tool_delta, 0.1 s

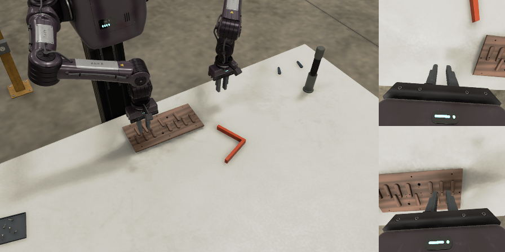R -175 1079 984, -1 100 2, -88 0 -48, 21. L 135 1056 1191, -1 100 0, -88 -1 -48, 21. Base. Camera 1148, 0 74 68, 100 0 0

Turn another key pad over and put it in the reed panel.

R500503500500500500500 L500503499500500500500 B500512500
